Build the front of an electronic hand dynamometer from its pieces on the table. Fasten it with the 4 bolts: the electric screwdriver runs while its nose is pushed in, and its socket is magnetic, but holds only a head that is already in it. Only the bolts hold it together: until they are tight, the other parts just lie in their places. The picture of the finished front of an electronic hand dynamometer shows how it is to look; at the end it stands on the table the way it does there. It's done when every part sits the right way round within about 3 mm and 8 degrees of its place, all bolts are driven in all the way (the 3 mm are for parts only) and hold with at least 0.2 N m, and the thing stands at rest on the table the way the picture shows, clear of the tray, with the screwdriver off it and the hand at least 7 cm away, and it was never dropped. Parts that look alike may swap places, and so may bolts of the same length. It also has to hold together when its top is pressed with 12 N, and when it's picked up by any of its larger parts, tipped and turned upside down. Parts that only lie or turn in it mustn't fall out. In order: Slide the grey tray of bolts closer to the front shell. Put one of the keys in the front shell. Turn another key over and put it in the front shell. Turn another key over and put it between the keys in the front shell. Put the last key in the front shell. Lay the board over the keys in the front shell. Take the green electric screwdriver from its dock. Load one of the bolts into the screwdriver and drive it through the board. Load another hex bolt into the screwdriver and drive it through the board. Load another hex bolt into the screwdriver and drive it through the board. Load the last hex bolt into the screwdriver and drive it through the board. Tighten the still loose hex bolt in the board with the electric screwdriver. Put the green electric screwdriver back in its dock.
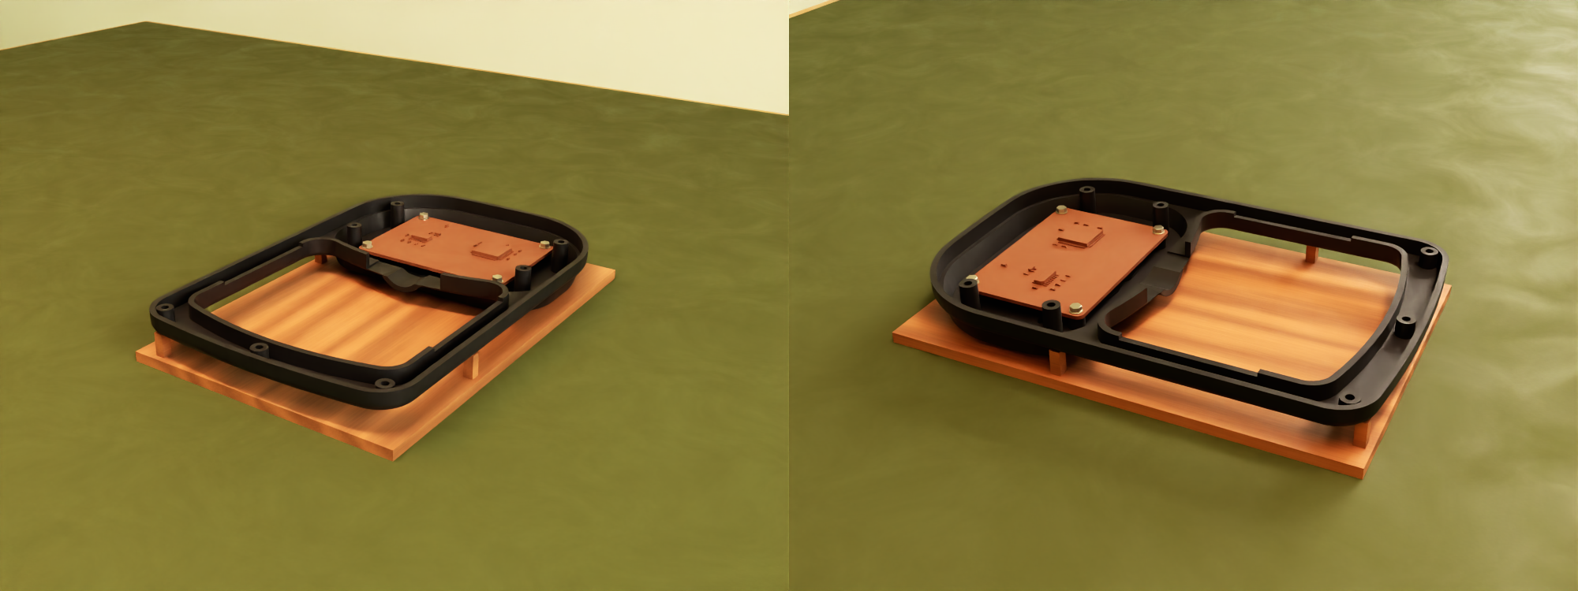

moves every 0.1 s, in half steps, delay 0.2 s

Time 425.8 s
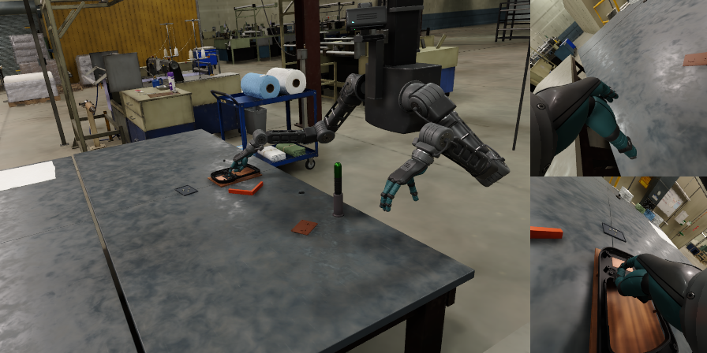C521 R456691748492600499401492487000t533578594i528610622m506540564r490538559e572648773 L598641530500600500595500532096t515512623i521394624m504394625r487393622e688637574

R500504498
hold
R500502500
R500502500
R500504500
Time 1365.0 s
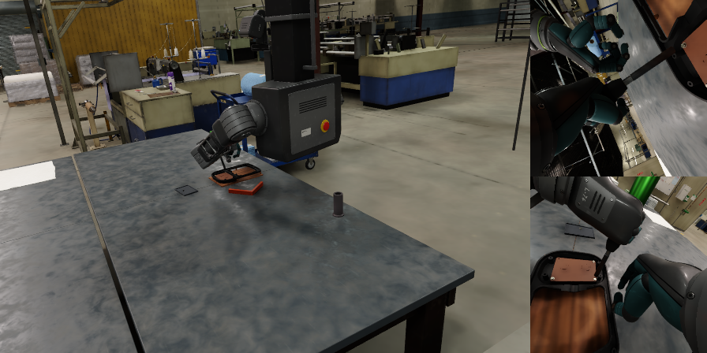C521 R444678776501599483400500497002t518535606i518559608m507543574r490540566e541618739 L413659765408525531468497405000t535436603i520462568m505463567r491466561e433626641

L520482495505498518500
L510488496504498510500
L506496500502500504500
Li501491489
hold
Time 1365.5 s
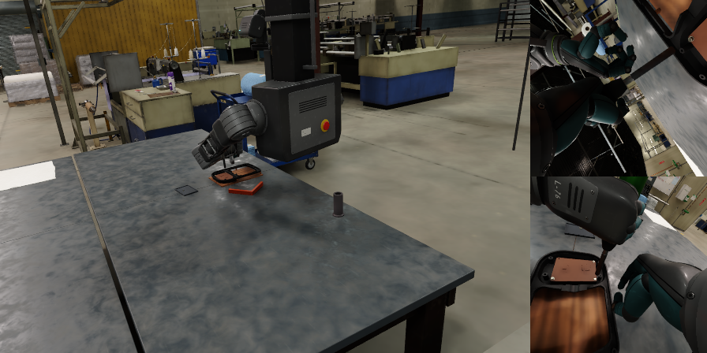C521 R444678775501599483400500497002t518535606i518559608m507543574r490540566e541618739 L418653763405509531469497405000t535436603i520462568m505463567r491466561e433627640

hold
hold
Lm501490492
hold
hold
Lr499492494
hold
Lm499490492
hold
hold
hold
hold
Lr499493493
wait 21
Lr500492493
hold
hold
hold
hold
hold
hold
Li501492489
Lm501490493
hold
hold
Lr499493493
hold
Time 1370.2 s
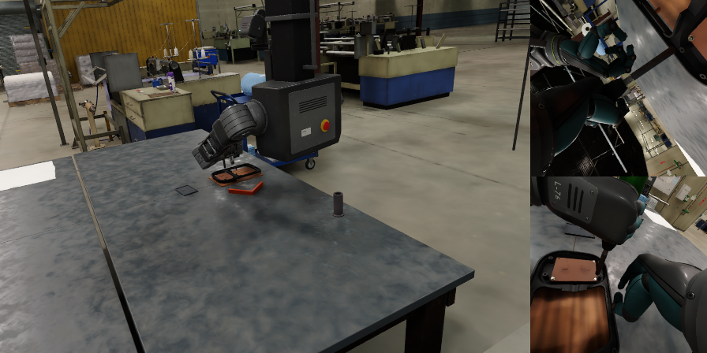C521 R444678775501599483400500497002t518535606i518559608m507543574r490540566e541618739 L418654764405508531468497405000t535436603i520462567m506463567r491466561e433627640

Lm499490492
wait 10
Li501491489
hold
hold
hold
hold
hold
hold
Lm500491492
hold
hold
hold
hold
Lr499492494
hold
hold
hold
hold
hold
hold
hold
hold
hold
Lm500490493
hold
hold
hold
hold
hold
Lr500493493
hold
Li501491490m500491492
hold
hold
hold
hold
hold
hold
hold
hold
hold
Lr499493493
hold
Li501491489
hold
hold
hold
hold
hold
hold
Lm499490492
hold
hold
hold
Lr499492494
hold
Lm500490492
hold
hold
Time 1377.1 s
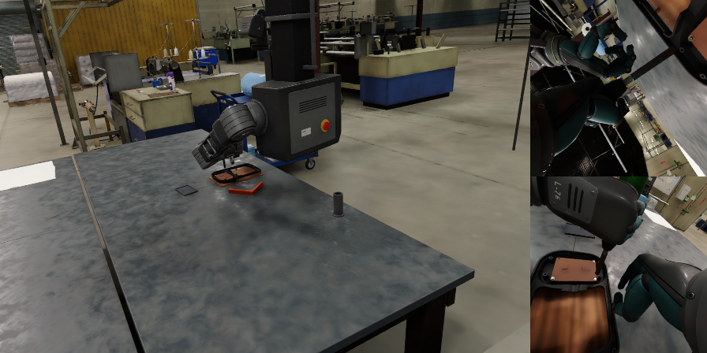C521 R444678775501599483400500497002t518535606i518559608m507543574r490540566e541618739 L418654764405508531468497405000t535436603i520462567m506463567r491466561e433627640

hold
hold
hold
hold
hold
Lm501490492r500493493
hold
hold
hold
hold
hold
Lm499490492
hold
hold
hold
hold
hold
Lr499492493
hold
hold
hold
hold
Lm500490493
hold
hold
hold
hold
hold
hold
hold
hold
hold
Lm500491492
hold
Lr499492494
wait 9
Lr499493493
hold
hold
hold
L500490500
L500470500
L500444500
L500420500
L498402500e470468501
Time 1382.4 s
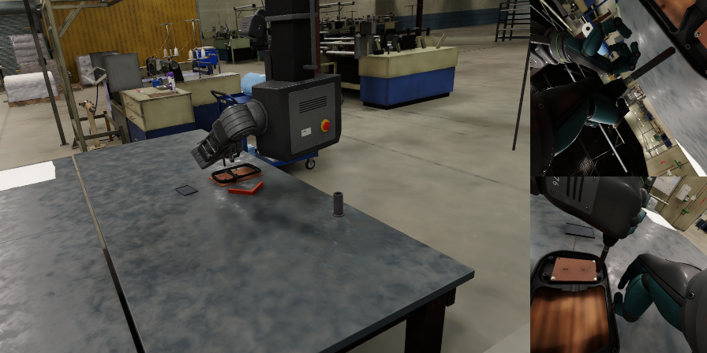C521 R444678775501599483400500497002t518535606i518559608m507543574r490540566e541618739 L418650763405508531468497405000t535436603i520462567m505463567r490466561e433626640

L498394502
L498394502
L500402500r500492493
L500420498
L500440500e488472505
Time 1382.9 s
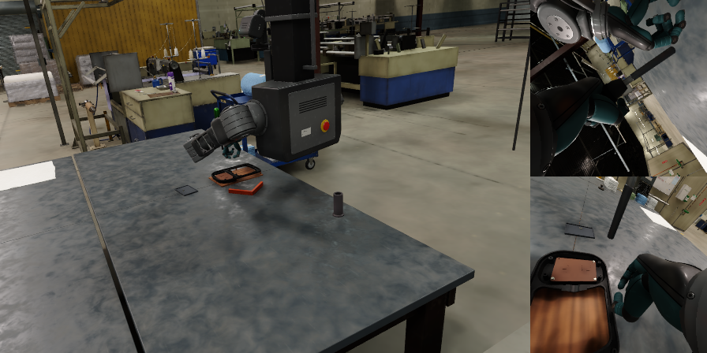C521 R444678776501599483400500497002t518535606i518559608m507543574r490540566e541618739 L418624763405508531468497405000t535436603i520462567m505463567r490466561e426619640

L498462500
hold
L500496500
hold
hold
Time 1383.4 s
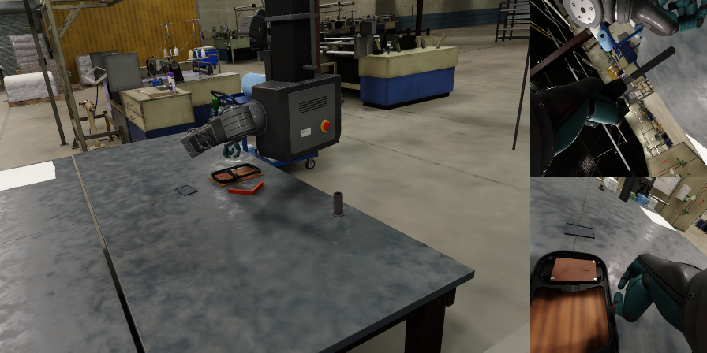C521 R444678776501599483400500497002t518535606i518559608m507543574r490540566e541619739 L418613763405508531468497405000t535436603i520462567m506463567r491466561e423613642

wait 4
B500500502
B500500508
B500500515
L498498500 B500500522
B500500529
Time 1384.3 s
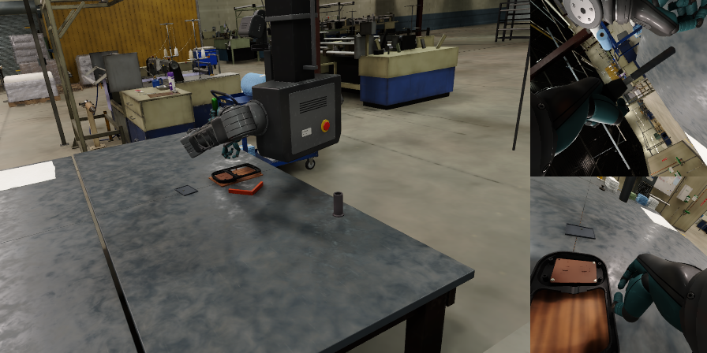C521 R442678774501599483400500495002t518535606i518559608m507543574r490540566e540619739 L416614762405508530470497405000t535436603i520462567m506463567r491466561e423614641

B500500536
Lr499493493 B500500543
Lm500490493 B500500549
B500500555
B500500560
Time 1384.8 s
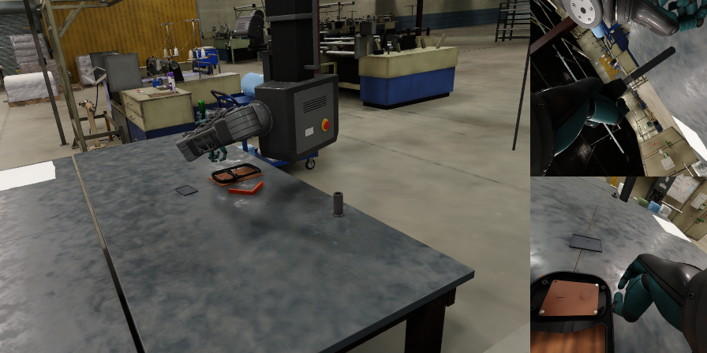C521 R423678763503599483401500483002t518535606i518559608m507543574r490540566e527619740 L399613747402508518482497402000t535436603i520462567m506463567r491466561e422614629

B500500566
B500500570
B500500574
B500500578
B500500581
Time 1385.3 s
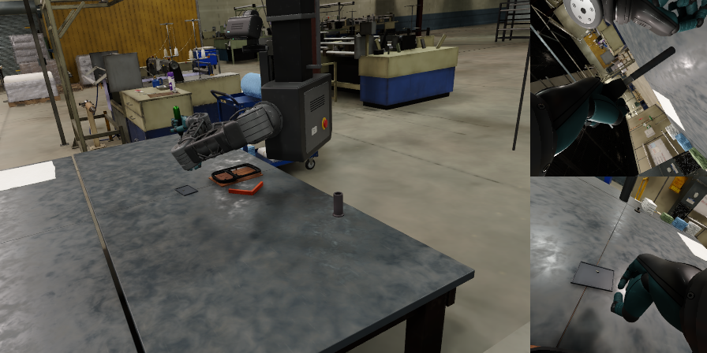C521 R392678735507599484408500460002t518535606i518559608m507543574r490540566e500618737 L373613714400508495505497400000t535436603i520462567m506463567r490466561e422614605

Lr499492494 B500500584
B500500586
Lm500491492 B500500587
B500500587
B500500588
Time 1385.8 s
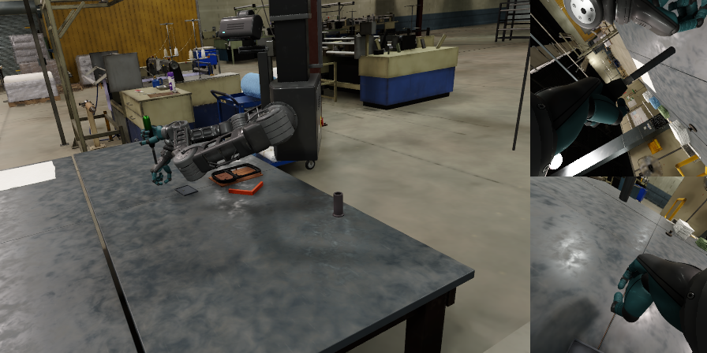C521 R364678689512599487424500435002t518535606i518559608m507543574r490540566e466618724 L352613664407508465535497406000t535436603i520462567m506463567r490465561e431614575

B500500588
B500500586
Lr499493493 B500500584
Li500491490 B500500582
B500500580
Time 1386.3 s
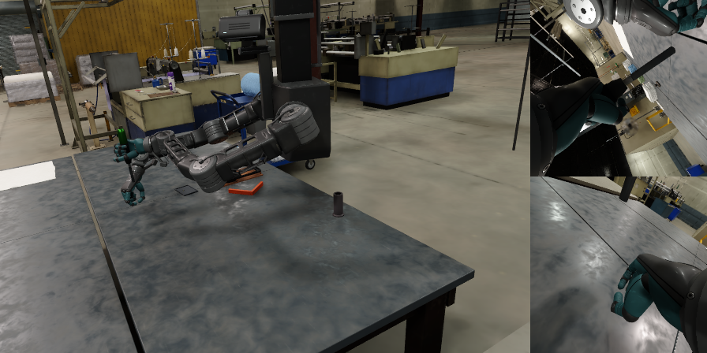C521 R351678635515599492448501414002t518535606i518559608m507543574r490540566e437618700 L347613607422508438562497422000t535436603i520462567m506463567r490465561e450614548

R500500500498500500500 B500500576
B500500572
Lm499490492 B500500567
Li501491490 B500500562
Lr500493493 B500500557
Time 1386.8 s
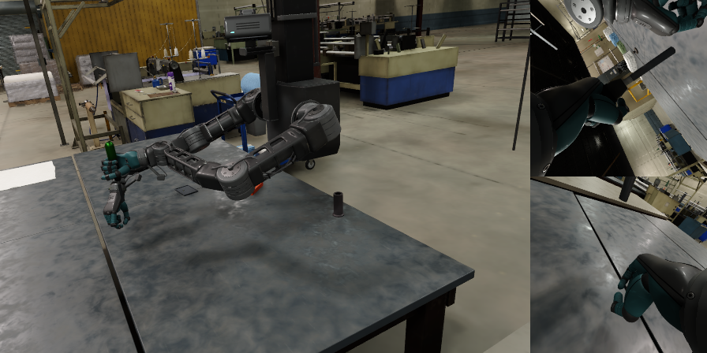C521 R353678586517598495474500403002t518535606i518559608m507543574r490540566e418619671 L358613558442508419581497442000t535436603i519462567m506463567r490466561e473614529

B500500552
B500500545
B500500539
B500500532
Li502491490m500490492 B500500525
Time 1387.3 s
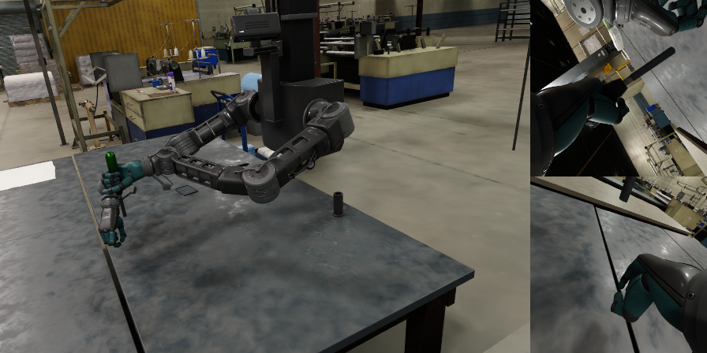C521 R363678554518598499493500400002t518535606i518559608m507543574r490540566e410619649 L373613527459508409591497459000t535436603i520462567m505463567r491465561e493614521

B500500518
B500500511
hold
Lm500490492
hold
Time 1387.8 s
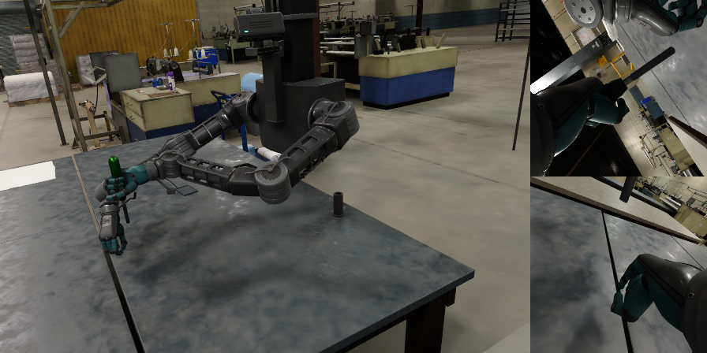C521 R368678542518598500500500400002t518535606i518559608m507543574r490540566e408619639 L380613516466508406594497465000t535436603i520462567m505463567r491466561e501614518

hold
hold
hold
Lr499492494
Li501491489
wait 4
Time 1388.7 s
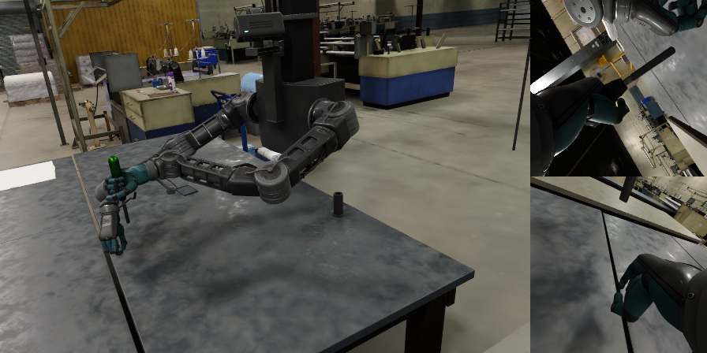C521 R368678542518598500500500400002t518535606i518559608m507543574r490540566e408619639 L380613516466508406594497465000t535436603i520462567m505463567r490465561e501614518

Li500491490
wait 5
Li501491489m501490493
hold
hold
hold
Lr500493493
Lm500491492
Li502491489
Lm499490492
hold
hold
Lr499493493
hold
hold
Li501491490
hold
R500500510500498500500
R503500530500494500500
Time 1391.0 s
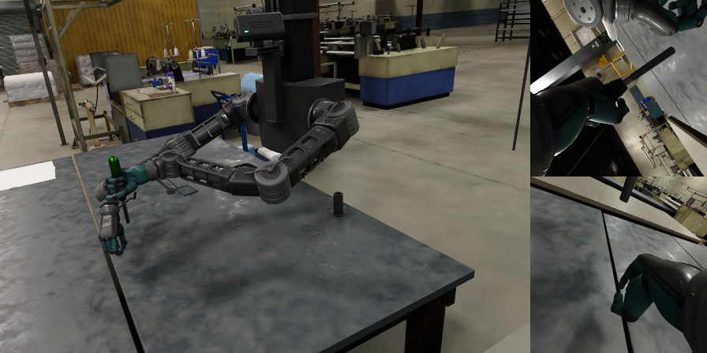C521 R368678542518598500500500400002t518535606i518559608m507543574r490540566e408619639 L380613516466508406594497465000t535436603i520462567m505463567r491466560e501614518

R503502556502488498500 Lr499492494
R508506580502482498500
R510506595502478496500 Li500491490
R511506603502476496500
R509504605502476496500
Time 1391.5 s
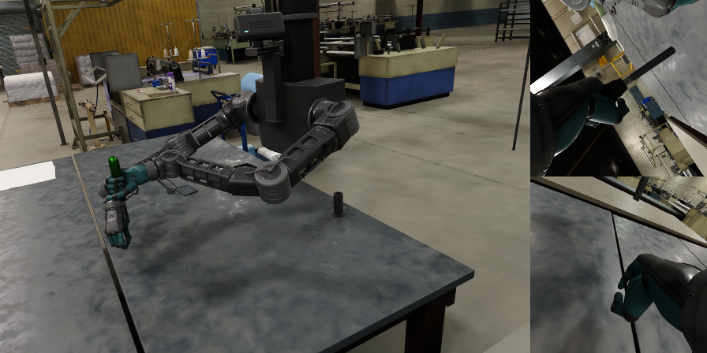C521 R369679556518598503510501401002t518535606i518559608m507543574r490540566e406620648 L379613516466508406594497465000t535436603i520462567m505463567r490465561e501614518

R507504606502476496500
R507502606502476496500
R507504606502476496500e501486568
R507506604504476496500 Li501491489
R505506604504476496500
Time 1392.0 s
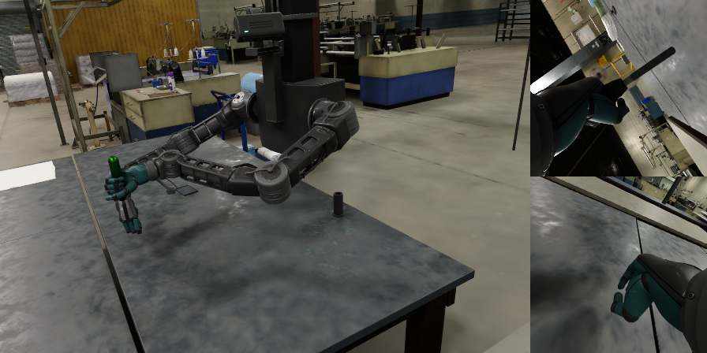C521 R372680583519598508531502405002t518535606i518559608m507543574r490540566e406621669 L380613516466508406594497465000t535436603i520462567m505463567r490465561e501614518

R505504602502476496500
R505506604502476496500
R507506606502476496500 Lr499493493
R507504604502476496500
R509504603504476496500 Li502491489
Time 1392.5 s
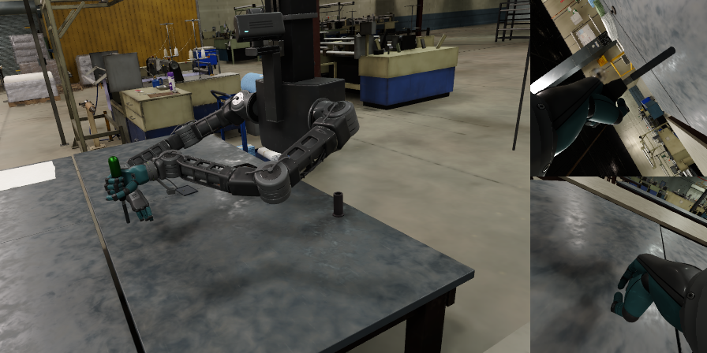C521 R374682611519597514551503414002t518535606i518559608m507543574r490540566e408617685 L380613516466508406594497465000t535436603i520462567m505463567r490465561e501613518

R511504605504476496500
R511504605502476498500
R509504605502476498500
R509504603504476496500
R509506601504476496500
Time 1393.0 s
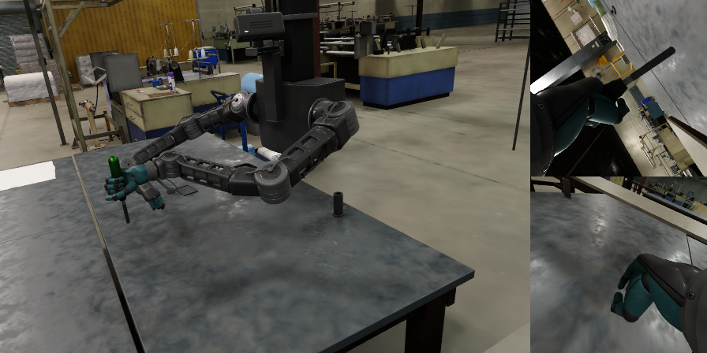C521 R376683639518596520569503427002t518535606i518559608m507543574r490540566e411610699 L380613516466508406594497465000t535436603i520462567m505463567r490466561e501613518

R509506603502476496500
R509506605502476496500 Lm501490493r500492493
R509506605502476498500 Li501491490
R511504603504476498500
R511502601504476496500
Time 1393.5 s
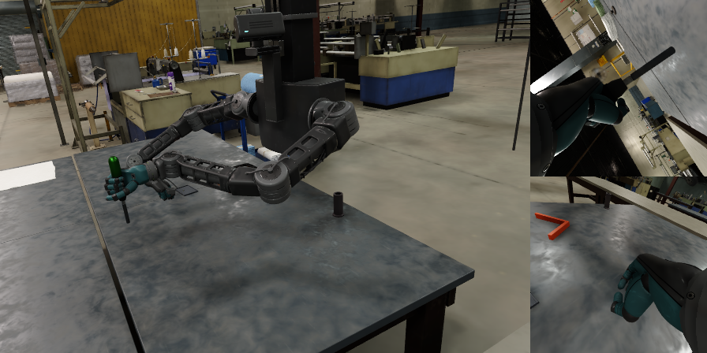C521 R379684666515595526583502444002t518535606i518559608m507543574r490540566e415603708 L380613516466508406594497465000t535436603i520462567m506463567r491465561e501613518

R507504600502476496500
R505506602502476498500 Lm499490492
R509508605504476498500
R509510601504478498500 Li500491489
R506514592502480498500
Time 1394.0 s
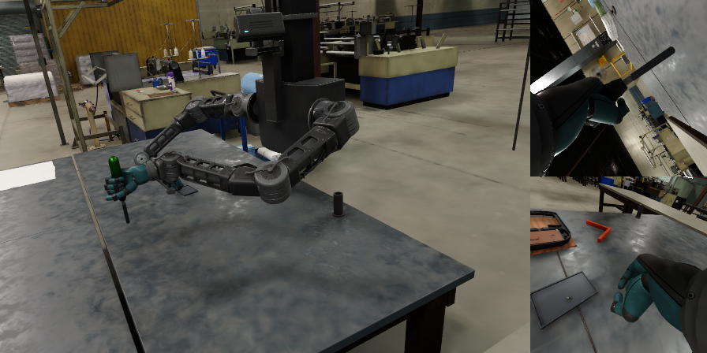C521 R381685693511595530593501463002t518535606i518559608m507543574r490540566e418594715 L380613516466508406594497465000t535436603i520462567m506463567r491465561e501613518

R505522572502484498500
R502530536
R502530510
R500518498
hold
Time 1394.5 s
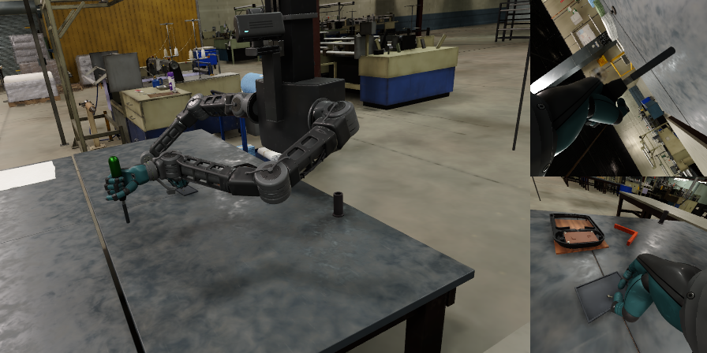C521 R383691711509594533597500476002t518535606i518559608m507543574r490540566e420591717 L380613516466508406594497465000t535436603i520462567m505463567r491465561e501613518

hold
Li501491489r499493494
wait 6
Li502491490
hold
hold
hold
Lm500491492
hold
hold
Li501491489
hold
hold
Lr499493493
